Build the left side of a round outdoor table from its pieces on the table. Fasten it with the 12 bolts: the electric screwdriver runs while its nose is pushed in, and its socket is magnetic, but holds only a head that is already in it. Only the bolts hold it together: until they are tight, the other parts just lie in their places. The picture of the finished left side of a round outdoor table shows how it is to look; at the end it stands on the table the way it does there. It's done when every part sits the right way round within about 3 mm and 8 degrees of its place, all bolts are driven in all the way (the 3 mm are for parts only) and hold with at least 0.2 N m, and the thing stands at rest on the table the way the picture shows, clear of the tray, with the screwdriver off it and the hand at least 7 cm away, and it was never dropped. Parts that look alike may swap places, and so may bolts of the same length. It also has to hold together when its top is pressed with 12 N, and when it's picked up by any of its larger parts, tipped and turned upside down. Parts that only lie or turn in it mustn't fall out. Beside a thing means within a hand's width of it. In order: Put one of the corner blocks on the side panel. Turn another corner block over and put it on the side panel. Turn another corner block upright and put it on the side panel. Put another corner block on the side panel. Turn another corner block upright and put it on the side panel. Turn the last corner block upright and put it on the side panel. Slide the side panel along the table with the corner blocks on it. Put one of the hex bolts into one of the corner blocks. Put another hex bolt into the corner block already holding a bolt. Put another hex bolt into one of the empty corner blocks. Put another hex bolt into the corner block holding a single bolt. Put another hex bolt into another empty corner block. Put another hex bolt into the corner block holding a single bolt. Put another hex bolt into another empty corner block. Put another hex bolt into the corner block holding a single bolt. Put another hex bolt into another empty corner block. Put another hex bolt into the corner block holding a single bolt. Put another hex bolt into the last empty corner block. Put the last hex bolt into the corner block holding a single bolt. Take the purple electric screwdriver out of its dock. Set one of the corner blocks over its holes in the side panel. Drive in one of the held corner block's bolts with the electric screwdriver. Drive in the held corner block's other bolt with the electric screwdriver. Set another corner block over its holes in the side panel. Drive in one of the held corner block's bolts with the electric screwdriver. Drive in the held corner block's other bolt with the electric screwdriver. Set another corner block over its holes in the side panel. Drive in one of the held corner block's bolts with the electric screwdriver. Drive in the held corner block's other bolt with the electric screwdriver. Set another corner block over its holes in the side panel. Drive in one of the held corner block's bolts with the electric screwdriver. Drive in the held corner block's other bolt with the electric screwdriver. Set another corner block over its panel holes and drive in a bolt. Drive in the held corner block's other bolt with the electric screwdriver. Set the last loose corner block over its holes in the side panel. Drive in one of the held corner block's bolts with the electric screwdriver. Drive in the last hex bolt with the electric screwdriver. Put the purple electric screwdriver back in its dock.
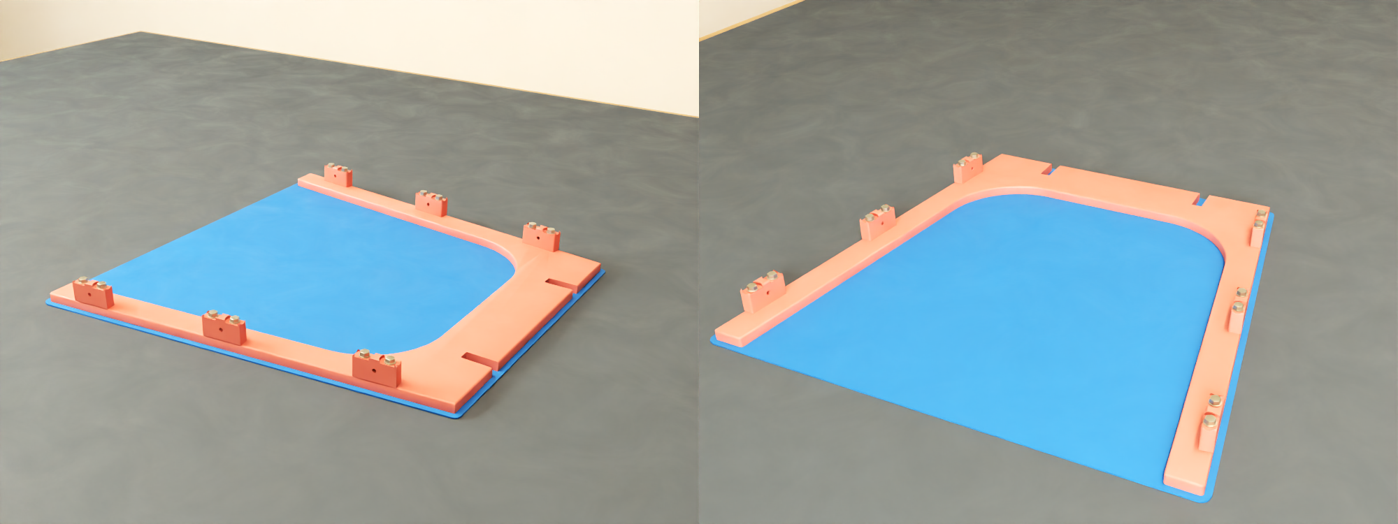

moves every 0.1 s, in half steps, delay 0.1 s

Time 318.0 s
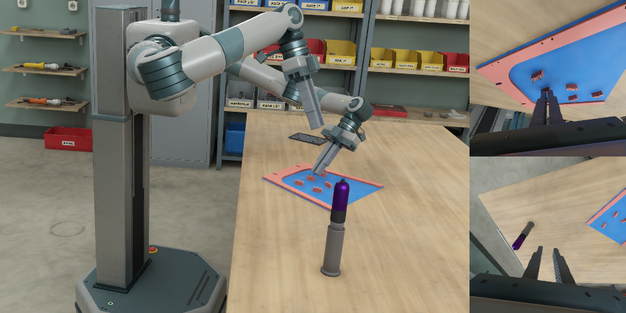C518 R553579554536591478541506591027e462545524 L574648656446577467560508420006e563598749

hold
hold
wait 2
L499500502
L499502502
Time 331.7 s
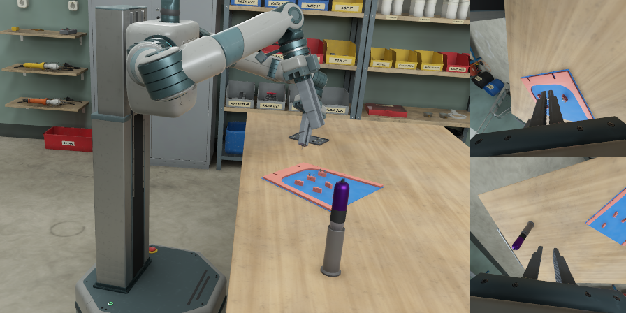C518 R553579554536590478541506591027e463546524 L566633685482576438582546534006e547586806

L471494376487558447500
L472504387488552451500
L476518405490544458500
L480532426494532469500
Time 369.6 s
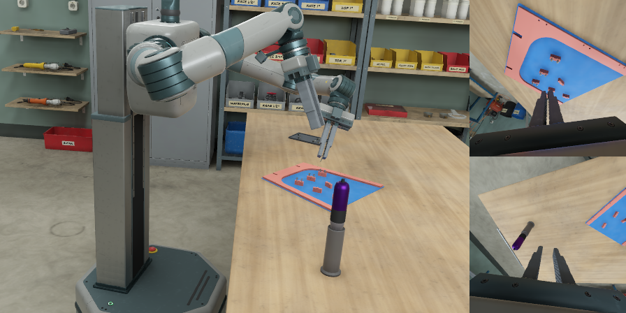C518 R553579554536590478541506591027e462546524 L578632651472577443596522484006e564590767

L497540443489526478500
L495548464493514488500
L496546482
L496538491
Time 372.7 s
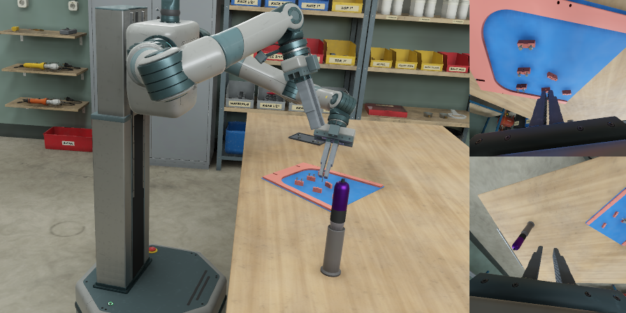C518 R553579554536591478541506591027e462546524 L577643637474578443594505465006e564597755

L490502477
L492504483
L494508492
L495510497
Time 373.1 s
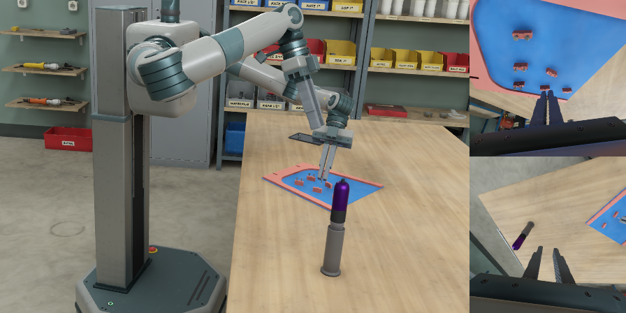C518 R553579554536591478541506591027e462546524 L576644633476578443594503465006e564597752

L497512497
L497512495
L497512497
L497510497
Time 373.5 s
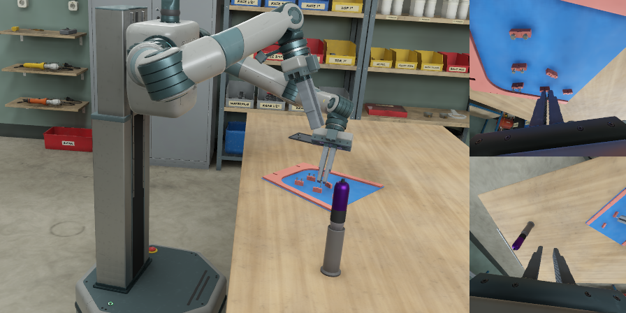C518 R553579554536591478541506591027e462546524 L576646632476578443594503465006e564598751

L496508499
L498504501
hold
hold
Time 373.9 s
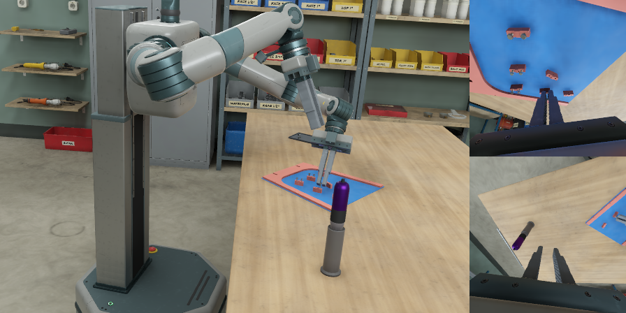C518 R553579554536591478541506591027e462546524 L575648632476578443594503465006e563599751

hold
hold
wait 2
L499500502
L499502502
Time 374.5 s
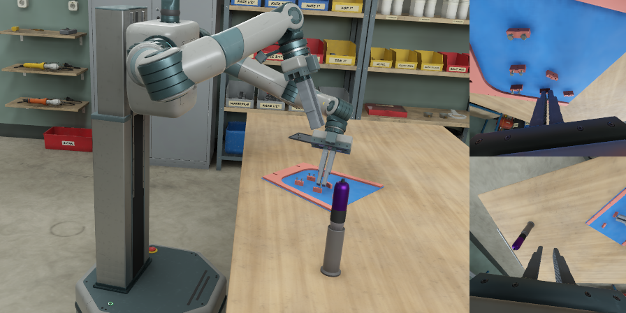C518 R553579554536591478541506591027e462546524 L575648632476578443594503465006e563599751

L498504501
hold
hold
L499500502498500499514
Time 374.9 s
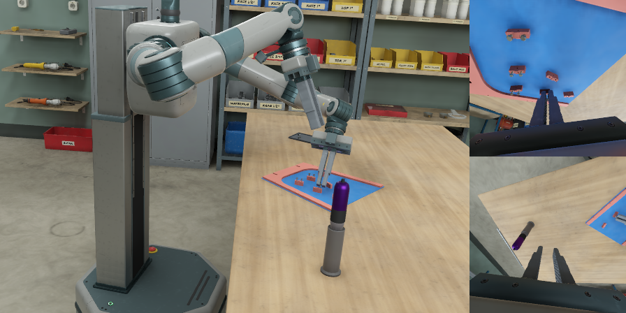C518 R553579554536591478541506591027e462546524 L575649632476578443594503465006e563599751

L499498502498500499506
hold
hold
hold
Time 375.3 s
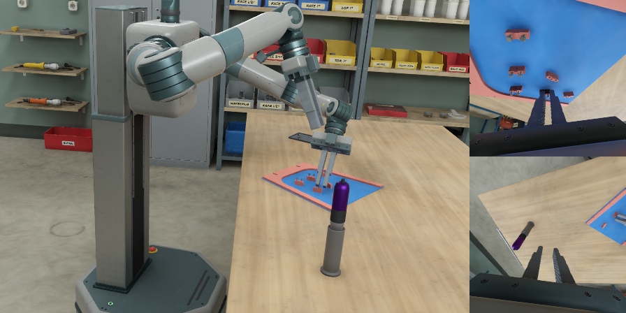C518 R553579554536591478541506591027e462546524 L575649632476578442594503465012e563600751

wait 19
L498492501
L498484501
L499466504
L502448509502500499500
L508434523503500495500
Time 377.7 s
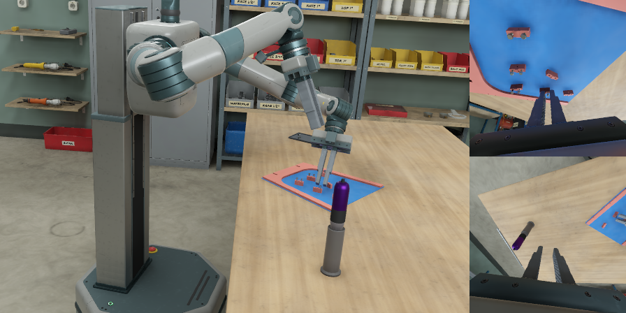C518 R553579554536591478541506591027e462546524 L575647632476578442594503465012e563599751

L514430541506502491500
L528442567510504486500
L539462593513506481500
L549482612516506477500
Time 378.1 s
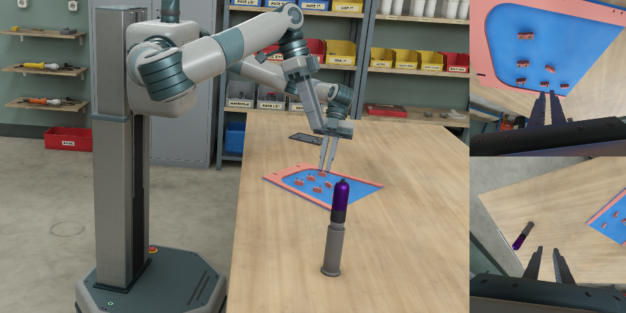C518 R553579554536591478541506591027e462546524 L578637637479581445593500464012e566591755

L553496626519508476500
L556502631521508475500
L558504633522508473500
L557502635522508473500
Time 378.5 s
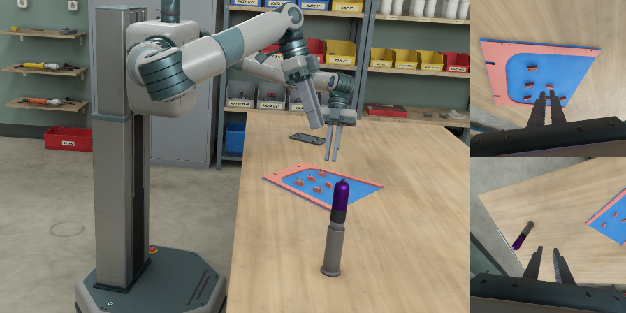C518 R553579554536591478541506591027e462546524 L586635657489588454591491460012e566585768

L557502637523508475500
L559500636523508475500
L557500635525508476500e483462564
L557500635525510476500
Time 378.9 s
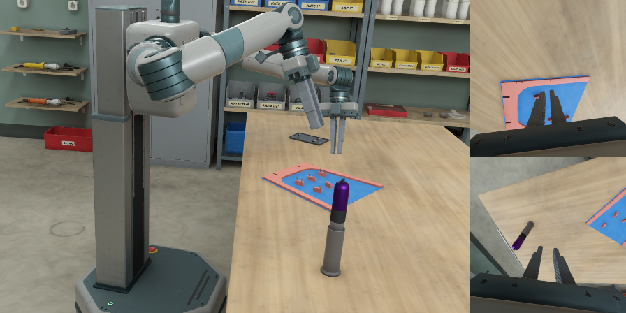C518 R553579554536591478541506591027e462546524 L596636679501594466587483454012e563579781

L555498637527510476500
L555500637527510478500
L557500637527508478500
L559498636527508478500
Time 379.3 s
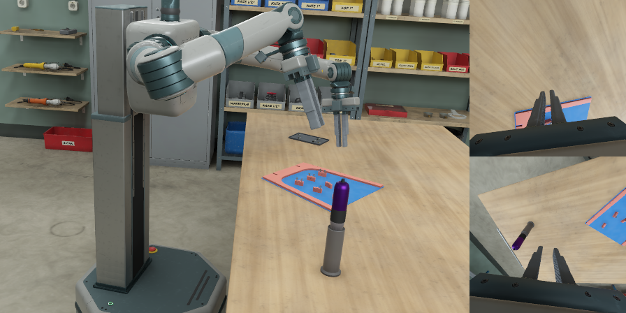C518 R553579554536591478541506591027e462545524 L606636701512597479582478447012e559574792

L559498636527508478500
L559496636528508479500
L557498637528510479500
L555496637528510481500
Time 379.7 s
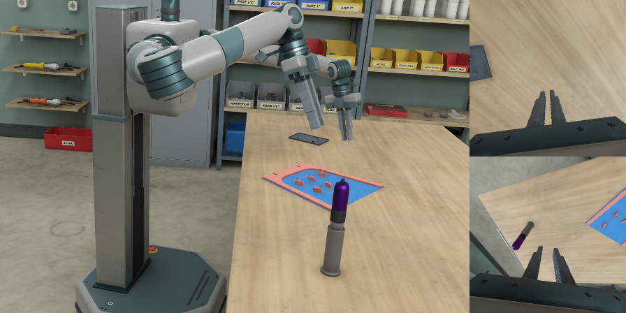C518 R553579554536591478541506591027e462545524 L616636724524597493576477439012e555570801

L557496637528508481500
L557496637530508481500
L555496637530508481500
L555496635532508482500e477488533
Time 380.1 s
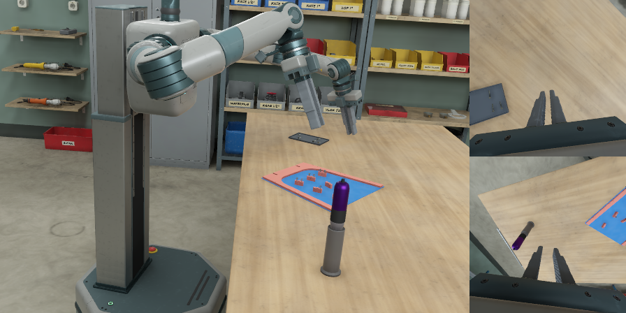C518 R553579554536590478541506591027e462545524 L626636747534594507570479432012e549568809

L555496635532508482500
L556496633531508484500
L555494635531506484500
L555492635531506484500
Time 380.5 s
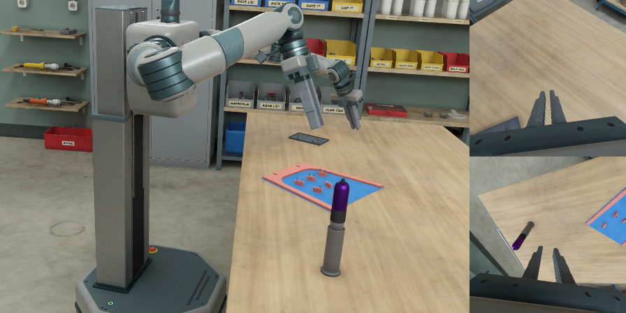C518 R553579554536590478541506591027e462546524 L635636769544587521565485425012e545567815

L556492633531506484500
L551492625531506485500
L546492616528504487500
L535492592523504490500
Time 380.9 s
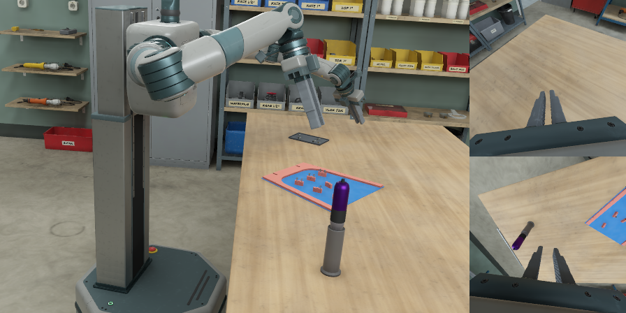C518 R553579554536590478541506591027e462546524 L645635791552578534561493421012e542567819

L525494569517502492500
L513496543512502495500
hold
hold
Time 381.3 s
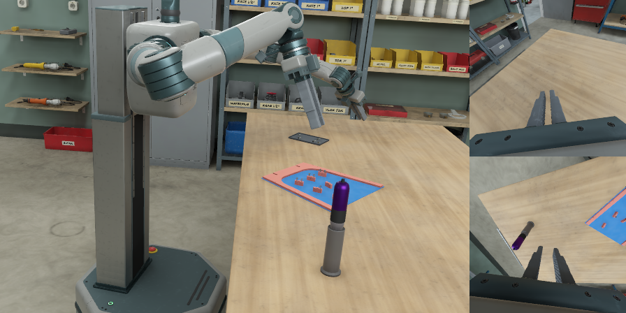C518 R553579554536590478541506591027e462546524 L650634804556572541560499420012e540568820

hold
hold
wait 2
B500496502
B500488506
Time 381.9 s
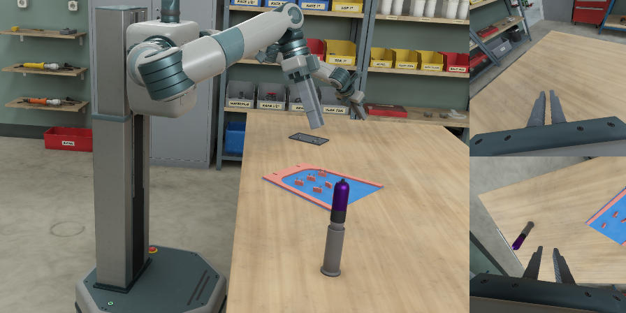C518 R553579554536590478541506591027e462546524 L650634805557571542559500419012e540568820

B500478511
L497492495 B500468515
B501459519
B501452522
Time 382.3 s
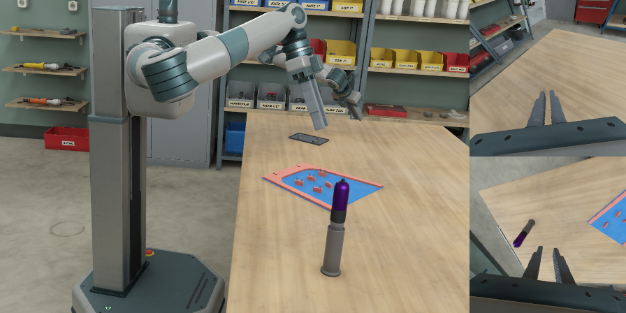C518 R555579550537590479538507592027e465546517 L645635804555571543562500421012e534568815

B501446526
B502440529
B502436531
B502433532
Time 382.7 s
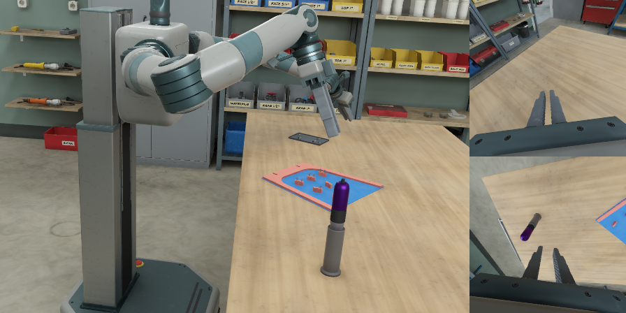C518 R561579537538590482531506595027e474546497 L631634797552571548568500426012e520568799

B502431533
B502431533
B502432532
B502434531
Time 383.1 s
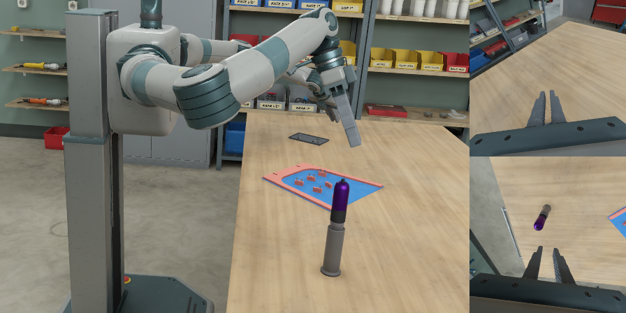C518 R570579521540591486521506598027e488546473 L614634786547571553574500433012e503568778

B502438530
B502443528
B501450524
B501457521
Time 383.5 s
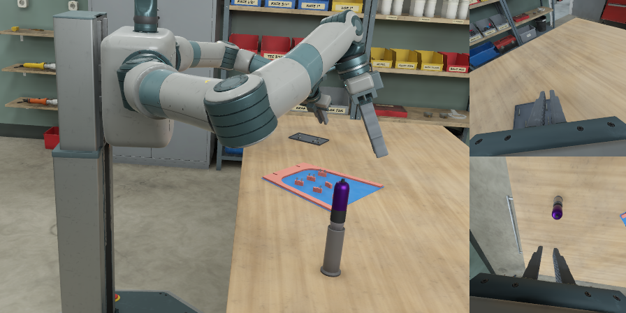C518 R580579507541591489512506599027e502546452 L600634775542571557580500440012e490568758

B501465517
B500474513
B500484508
B500493503
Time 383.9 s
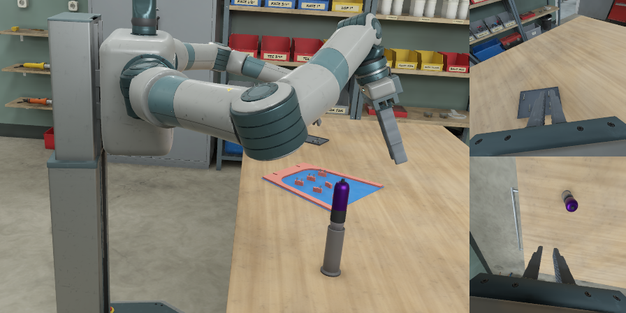C518 R587579499542591492507506600027e512546441 L592634768539571559583500445012e483568745

hold
hold
hold
hold
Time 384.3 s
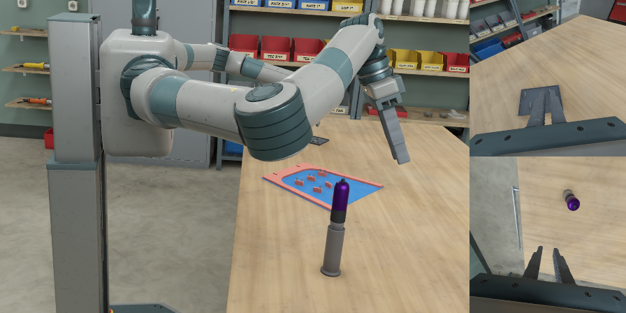C518 R587579499542590492506506600027e513546439 L591634768539571559584500445012e483568744

hold
hold
hold
hold
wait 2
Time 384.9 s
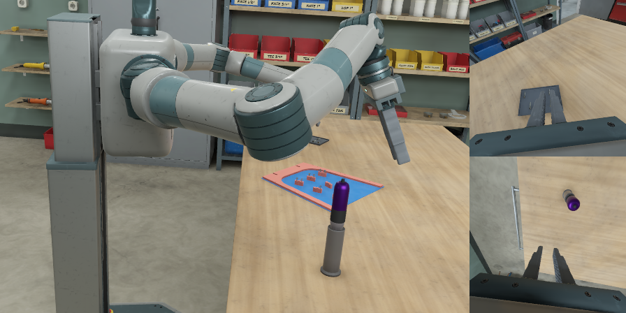C518 R587579499542590492506506600027e513546439 L591634768539571559584500445012e483568744

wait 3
L498502499
L498508499
L498520499
L500532500
L502542501
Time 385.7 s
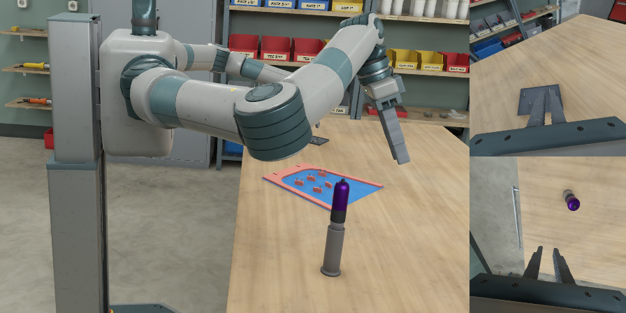C518 R587579499542590492506506600027e513546439 L591637768538571559584500445012e483568744

L502548499
L501546498
L499536498
L498522499
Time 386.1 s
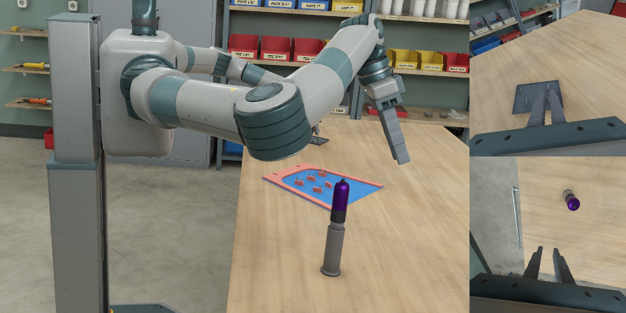C518 R587579499542591492506506600027e513546439 L592644768539571559584500445012e485572742

L498512499
hold
hold
hold
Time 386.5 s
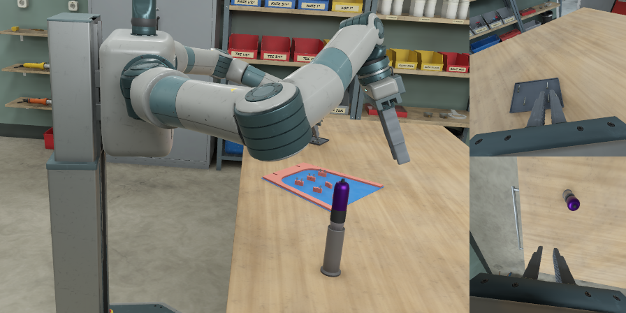C518 R587579499542590492506506600027e513546439 L592647768539571559584500445012e485573742

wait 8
L498500499
L496506501500502500500
L496512501
L496518501501502498500
L496518501
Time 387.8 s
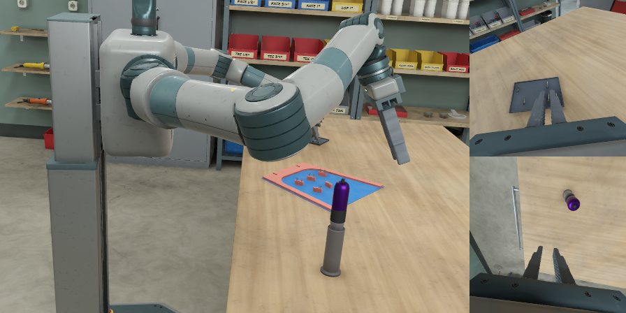C518 R587579499542590492506506600027e513546439 L592648768539571559583500444012e485573742

L496516499
L498512499
hold
L498504499
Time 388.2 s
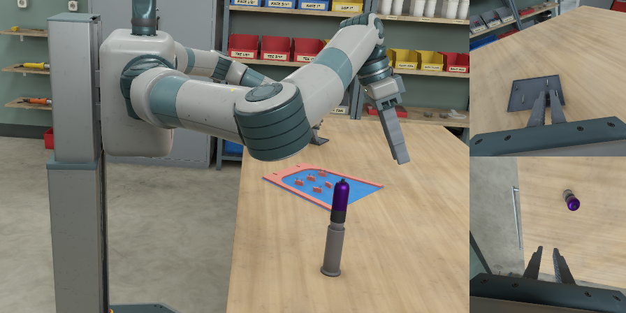C518 R587579499542590492506506600027e513546439 L591651768540571559583500444012e485575742

hold
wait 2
L498500499500500500488
hold
hold
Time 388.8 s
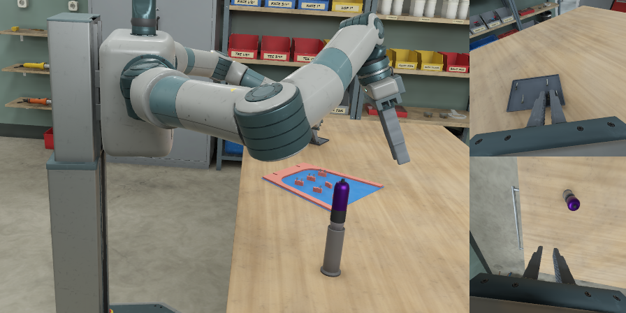C518 R587579499542590492506506600027e513546439 L591652768540570559583500444012e485575742

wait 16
L499498498
L499492498
L499482498
L499462498
L498446491496500501500
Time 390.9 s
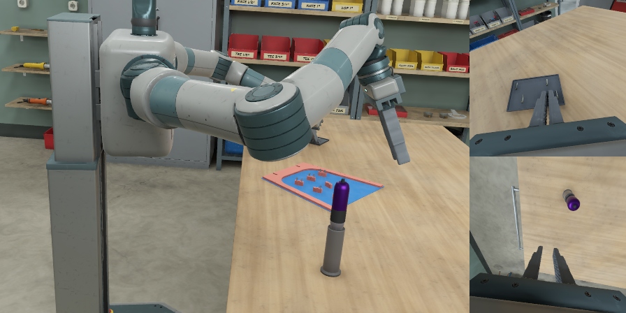C518 R587579499542591492506506600027e513546439 L591651768540570559583500444006e485575742

L494434476491498502500
L491434454483496502500
L487446426473494501500
L483464402464492503500
